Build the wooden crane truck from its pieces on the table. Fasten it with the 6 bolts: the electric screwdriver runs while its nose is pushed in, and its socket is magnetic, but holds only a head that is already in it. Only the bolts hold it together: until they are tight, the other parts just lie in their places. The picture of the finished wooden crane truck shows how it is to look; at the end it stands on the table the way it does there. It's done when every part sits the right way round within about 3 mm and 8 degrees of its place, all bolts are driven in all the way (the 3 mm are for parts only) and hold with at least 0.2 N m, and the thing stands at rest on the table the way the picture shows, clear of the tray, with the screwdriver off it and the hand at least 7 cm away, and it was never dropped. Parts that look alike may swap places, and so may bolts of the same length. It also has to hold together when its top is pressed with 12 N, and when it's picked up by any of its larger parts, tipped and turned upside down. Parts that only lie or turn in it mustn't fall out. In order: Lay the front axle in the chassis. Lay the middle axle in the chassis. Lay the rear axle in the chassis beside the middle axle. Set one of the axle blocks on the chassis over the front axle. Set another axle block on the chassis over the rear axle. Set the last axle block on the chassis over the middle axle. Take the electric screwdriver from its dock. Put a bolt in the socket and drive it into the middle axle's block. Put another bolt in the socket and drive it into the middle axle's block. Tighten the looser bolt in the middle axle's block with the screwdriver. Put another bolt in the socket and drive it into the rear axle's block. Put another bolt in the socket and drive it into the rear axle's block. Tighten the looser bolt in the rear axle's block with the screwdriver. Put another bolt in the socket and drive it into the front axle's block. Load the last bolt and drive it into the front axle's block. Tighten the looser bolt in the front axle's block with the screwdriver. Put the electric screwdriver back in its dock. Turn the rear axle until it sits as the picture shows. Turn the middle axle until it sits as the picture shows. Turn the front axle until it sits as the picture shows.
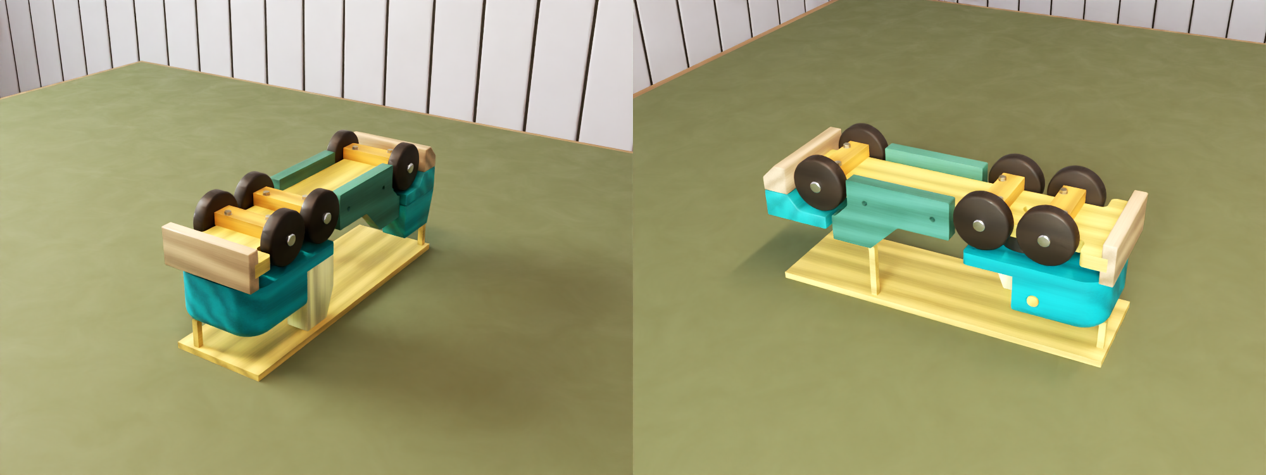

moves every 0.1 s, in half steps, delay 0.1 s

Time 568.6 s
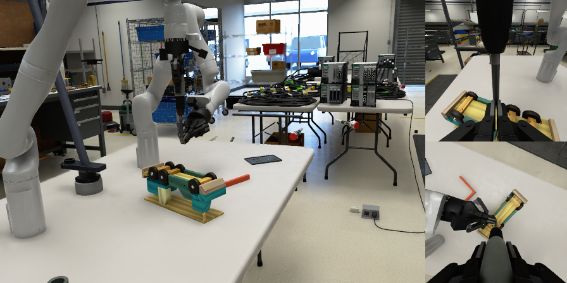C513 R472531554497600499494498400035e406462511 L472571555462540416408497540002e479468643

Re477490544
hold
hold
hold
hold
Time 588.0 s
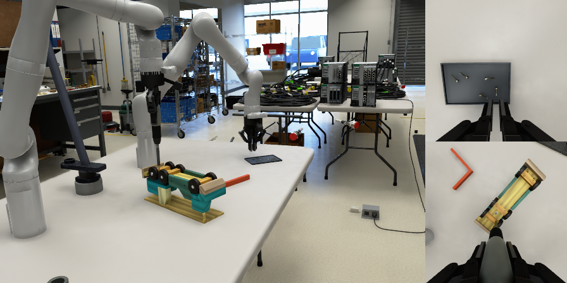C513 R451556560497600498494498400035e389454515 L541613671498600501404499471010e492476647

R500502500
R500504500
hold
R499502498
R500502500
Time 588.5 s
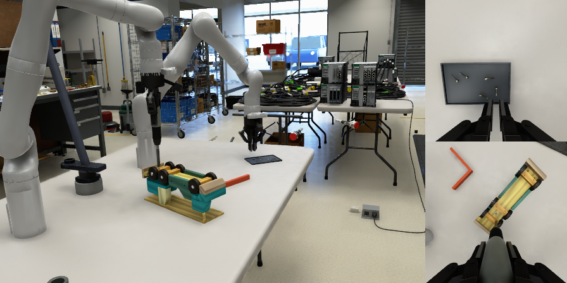C513 R451557560497600498494498400035e389455515 L541613671498600501404499471010e492476647

R500502500
hold
R500502500
R500502500
R500502500
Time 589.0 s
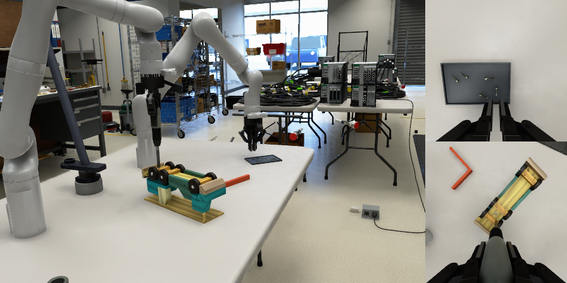C513 R451557560497600498494498400035e389455515 L541613671498600501404499471010e492476647

hold
R500502500
hold
hold
hold
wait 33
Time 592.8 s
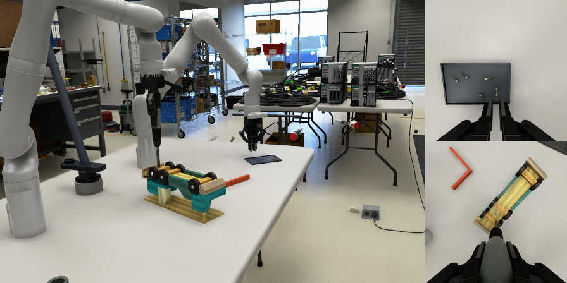C513 R451557560497600498494498400035e389455515 L541613671498600501404499471010e492476647

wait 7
R501502504
R502502506
hold
hold
hold
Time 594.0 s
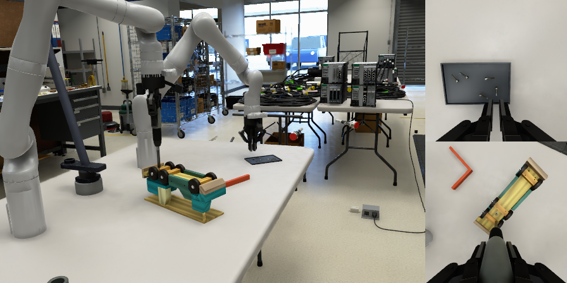C513 R451558560497600498494498400035e390455515 L541613671498600501404499471010e492476647

hold
hold
hold
hold
hold
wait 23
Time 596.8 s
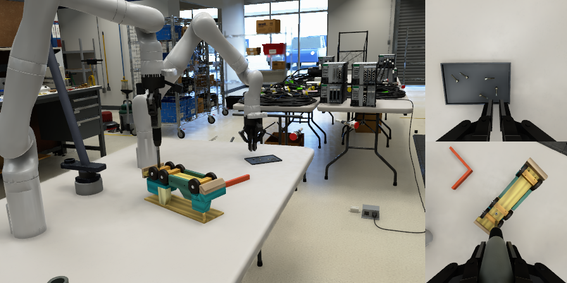C513 R451558560497600498494498400035e390455515 L541613671498600501404499471010e492476647

hold
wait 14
R500502500
R497502497
R496502495
hold
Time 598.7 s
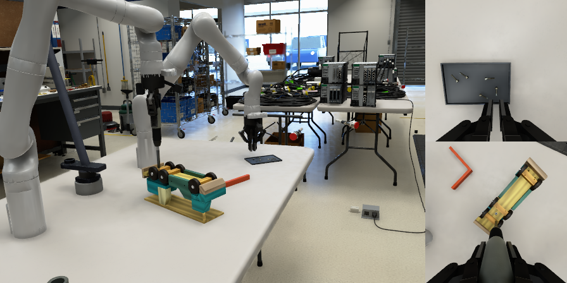C513 R451558560498600498494498400035e389455515 L541613671498600501404499471010e492476647

hold
hold
hold
hold
hold
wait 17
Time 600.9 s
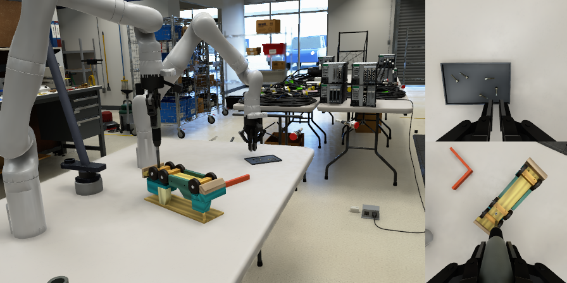C513 R451558560498600498494498400035e388454515 L541613671498600501404499471010e492476647

hold
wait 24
R499504498
R499506498
R500506500
R498506501
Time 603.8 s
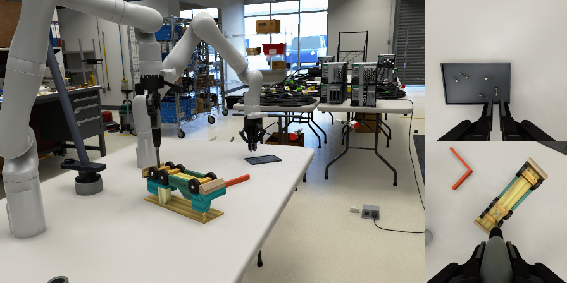C513 R451558560498600499494499400035e388454515 L541613671498600501404499471010e492476647

R498508501
hold
R499508498
hold
hold
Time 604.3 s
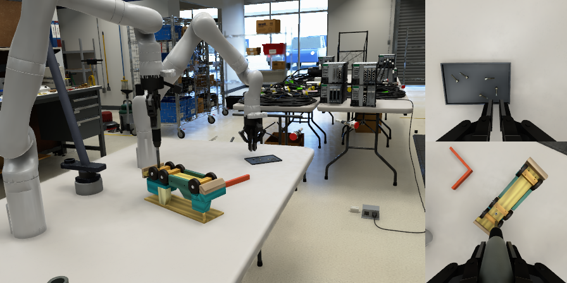C513 R451558560498600499494498400035e388454515 L541613671498600501404499471010e492476647

R500508500
hold
hold
hold
hold
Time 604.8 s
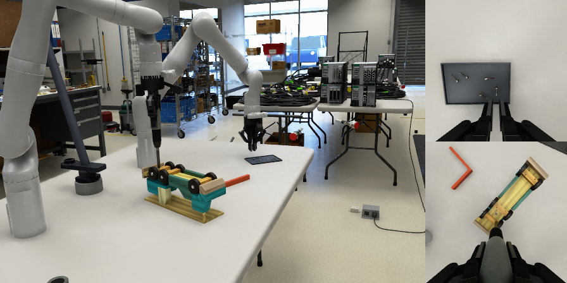C513 R451559560498600498494498400035e389455515 L541613671498600501404499471010e492476647

hold
Re499500511
hold
hold
hold
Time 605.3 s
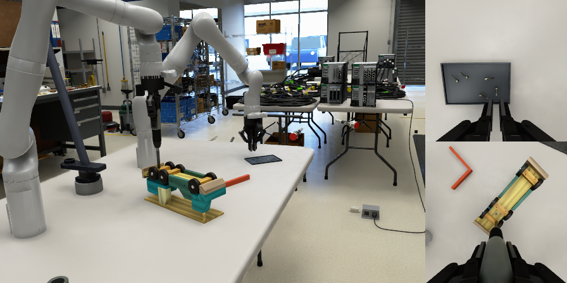C513 R451559560498600498494498400035e388454516 L541613671498600501404499471010e492476647

hold
hold
hold
hold
hold
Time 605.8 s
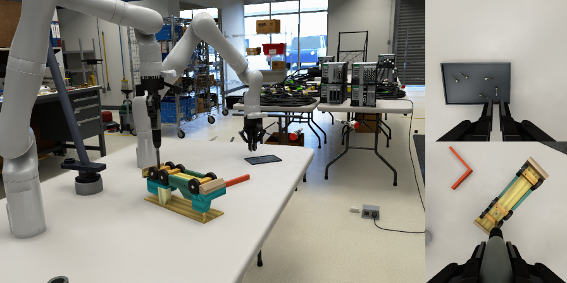C513 R451559560498600498494498400035e388454516 L541613671498600501404499471010e492476647

hold
hold
hold
hold
hold
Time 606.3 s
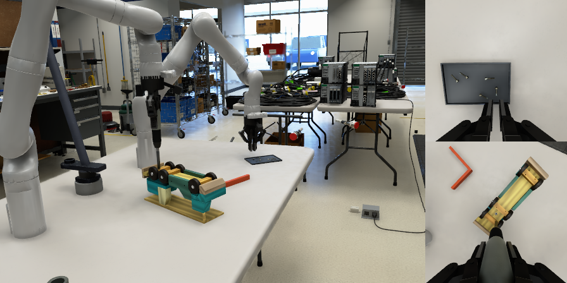C513 R451559560498600498494498400035e388454516 L541613671498600501404499471010e492476647

hold
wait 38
R499500498
R499494498
R499490498
R500484500
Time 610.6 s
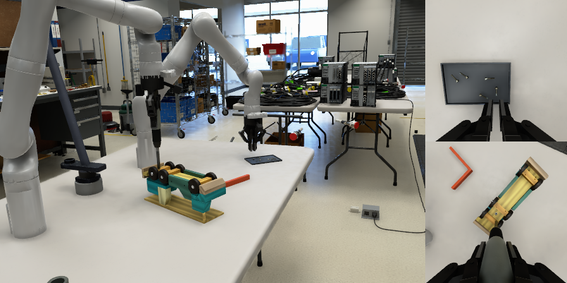C513 R451558560498600499494499400035e388454516 L541613671498600501404499471010e492476647

R500480500
R501480502
R501486502
R500484500
R500486500
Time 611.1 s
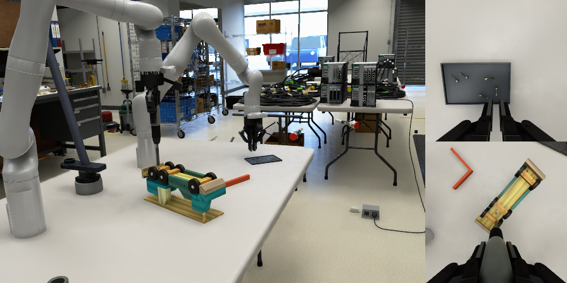C513 R450555560497600498494498400035e387454516 L541613671498600501404499471010e492476647

R502484499
R500484500
R500484500
hold
R500496500
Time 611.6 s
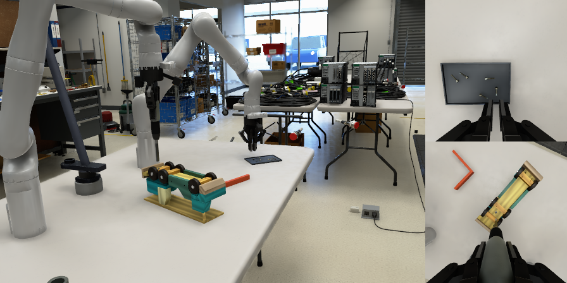C513 R450551560497600498494498400035e386454515 L541613671498600501404499471010e492476647

hold
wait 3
R500494500
R500488500
R500488500
hold
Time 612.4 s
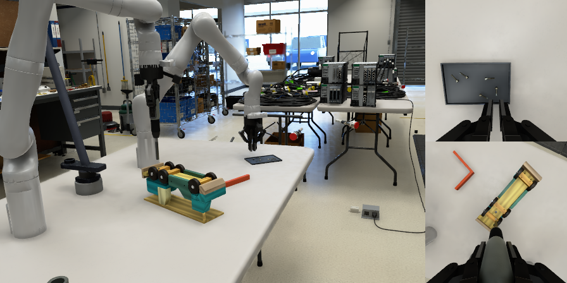C513 R450550559497600498494498400035e386454515 L541613671498600501404499471010e492476647

hold
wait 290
L500502500
L500516500
L498532501500498500500
L496538501
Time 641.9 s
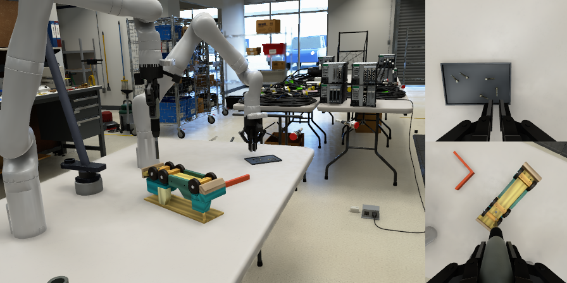C513 R450550560497600498494498400035e386454515 L541615671498600501404499470010e494478648

L499534503
L498530501500498500500
L499526498
L500516500
hold
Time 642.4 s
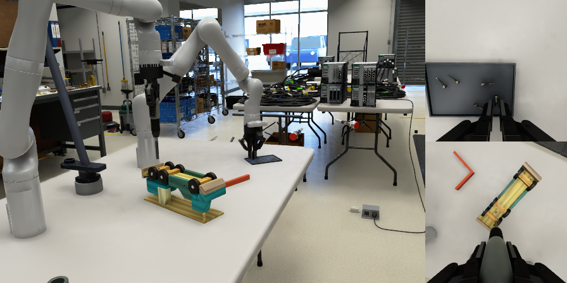C513 R450550559497600498494498400035e386454515 L541623671498600501405499469010e497481648

hold
L500504500500500500495
L500504500500500500495
L500504500500500500495
hold
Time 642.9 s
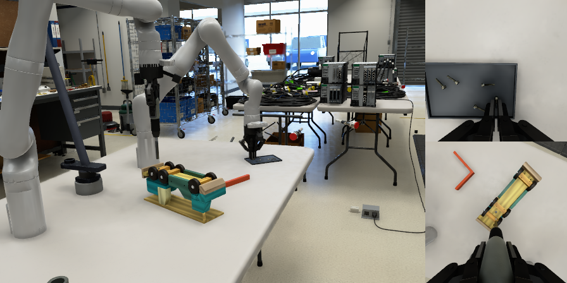C513 R450550560497600498494498400035e386454515 L541623671499600501405499469002e497481649

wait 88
R502496499 L498500501
R504494501 L498486501
R508490499 L497468497
R509486497500498500500 L495452485498502501500e470474485
R511480496500496500500 L483452470495504504500
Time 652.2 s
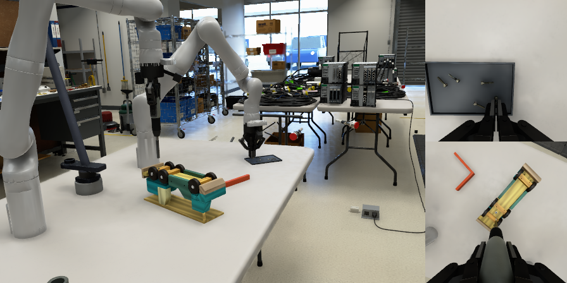C513 R451548559497600498494498400035e387454516 L541619671499600500405499469002e494478648

R513476496500494500500 L469452447485508507500
R517474494500492500500 L457452430476512510500
R519468494500490500500 L450454420468516511500
R521464495500488500500 L446456415466518512500
R524462496500488500500 L447458412463518510500e482484527
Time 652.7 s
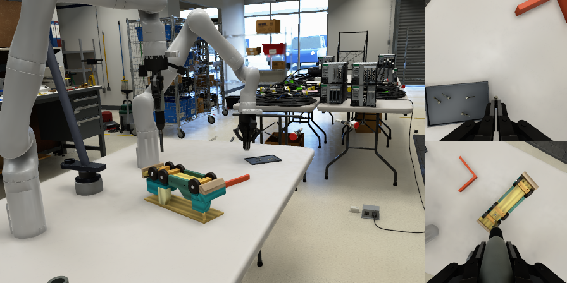C513 R456541558497600498502498400035e389455515 L530606654491598482403487480002e484470653

R525462494498488501500 L449460412461516511500
R525460494498488501500 L448464416461516511500
R526460495500486500500 L447462412461516509500
R526460495500486500500 L447462412460516507500
R525462494500488500500 L447462412460514507500
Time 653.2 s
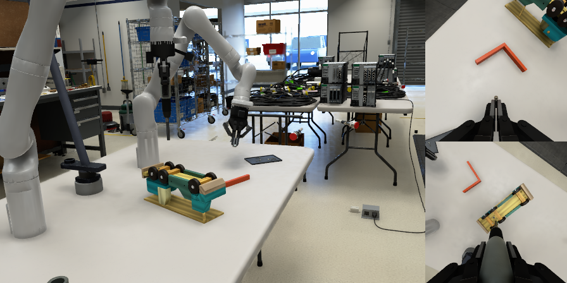C513 R462531557498600497514498401035e396457516 L516595631478586454403476502002e482467659

R525464494500488500500 L447464412460514505500
R524466496500490500500 L447466412460514505500e511508515
R522472497500490500500 L447466412459512503500
R520476495500490500500 L447466410459510503500
R518482496500492500500 L447466412459510503500
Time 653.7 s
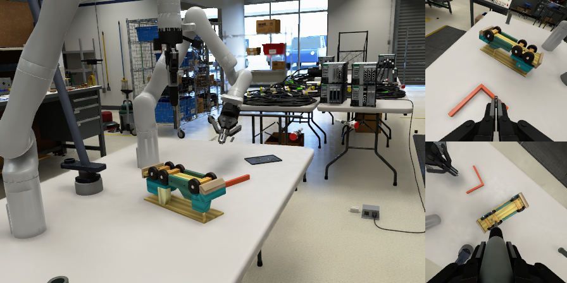C513 R468522555498600497524498403035e402460518 L502585607468564430405477522002e484469663

R516488497 L445468413458510501500
R512494498500496500500 L445468413458508500500e537530504
R512502498 L447470412458506500500
R508508497 L447472410458506501500
R504516499 L449474412460504501500
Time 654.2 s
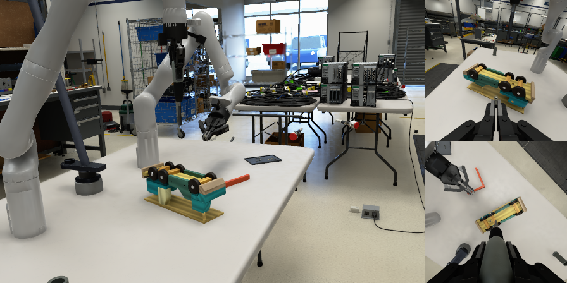C513 R472521555498600497528498404035e406462518 L487576584461535415408488537002e494477664

R500516500 L449474412464502500500
R500516500 L452478413470500499500
R500514500 L458488419483500499500
R499514498 L468500431494500500500
R500512500 L476504447
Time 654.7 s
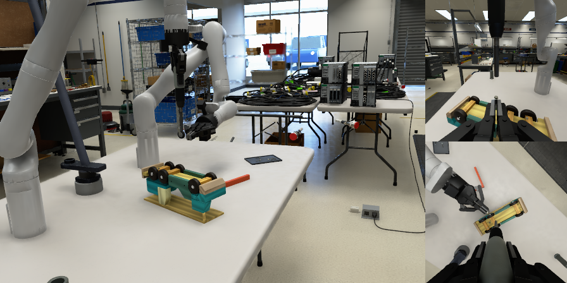C513 R472525555498600497528498404035e405461518 L476570564459513410409497541002e502486659

R502508499 L483508461
R500504500 L491506480
L496502493
hold
hold
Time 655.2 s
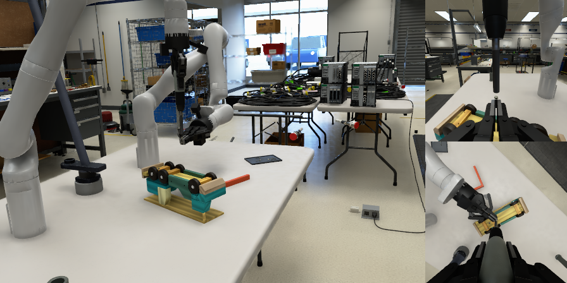C513 R472528554498600497528498404035e405461517 L472571555459513410409498541002e504488652

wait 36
R500500500
hold
R500502500
R499502498
R499502498
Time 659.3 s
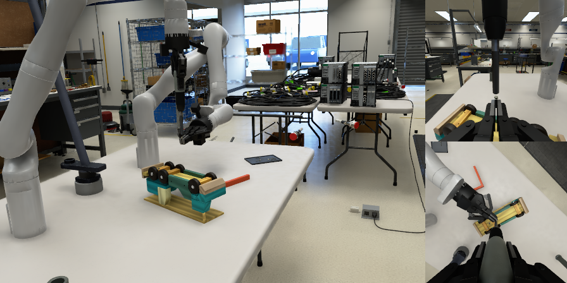C513 R472528555498600497528498404035e405461517 L472571555459513410409498541002e504487652

R499502498
R498502501
R500502500
R500500500
R500500500
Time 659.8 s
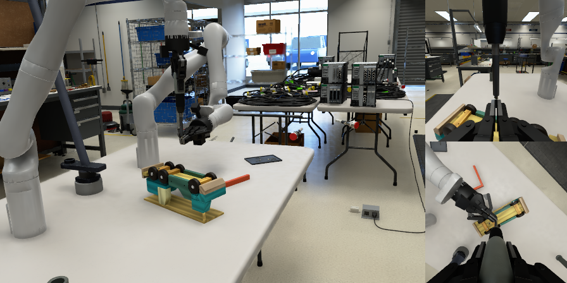C513 R472529554498600497528498404035e404461517 L472571555459513410409498541002e504487652

R500502500
R500502500
R500502500
hold
R500502500
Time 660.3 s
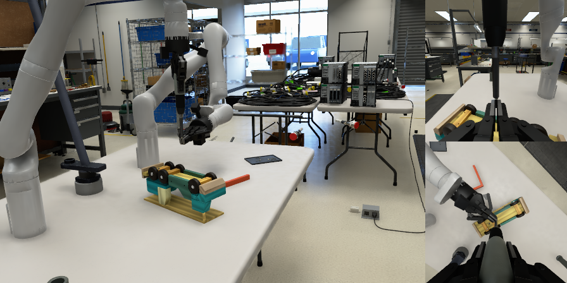C513 R472530554498600497528498404035e404461517 L472571555459513410409498541002e504487652

hold
R499502498
R499502498
hold
R500502500
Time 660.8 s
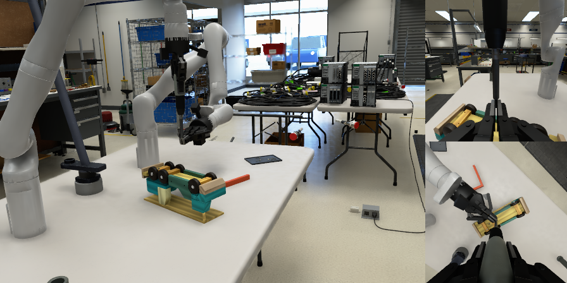C513 R472531554498600498528498404035e404460516 L472571555459513410409498541002e504488652

hold
hold
R500502500
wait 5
Re493498511
L500498500498500501500
hold
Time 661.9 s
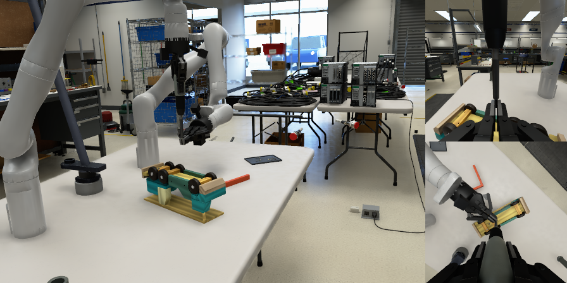C513 R472531554498600498528498404035e403460518 L472571555459513410409498541002e504488652

hold
hold
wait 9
L500498500500500500508
hold
hold
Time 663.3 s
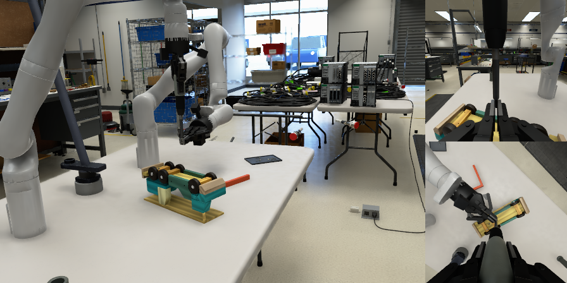C513 R472532554497600497528498404035e403460518 L472571555459512410409498541013e503487652

hold
hold
hold
hold
hold
hold
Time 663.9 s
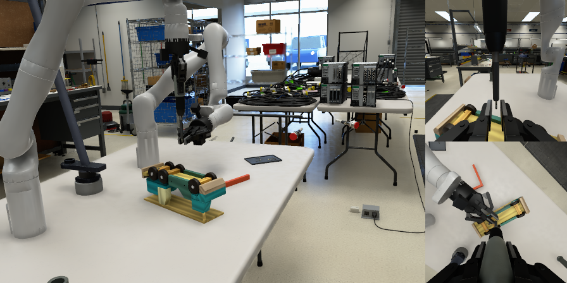C513 R472531554498600497528498404035e403460518 L472571555459513410409498541014e504488652

hold
hold
hold
hold
hold
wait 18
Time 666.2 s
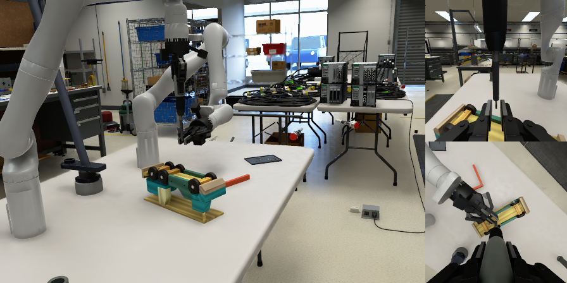C513 R472531554498600497528498404035e403460518 L472571555459513410409498541014e504488652

hold
hold
hold
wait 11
L504500507
L510498522
